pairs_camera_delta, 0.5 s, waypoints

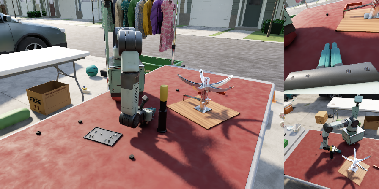R 56 87 1103, 50 -10 86, 86 21 -47, 6. Camera 548, 1 -92 -40

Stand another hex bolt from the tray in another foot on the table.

position x=+0 y=+2 z=+1 rotation rx=-0.1 ry=+0.0 rz=+0.0 grip=+15
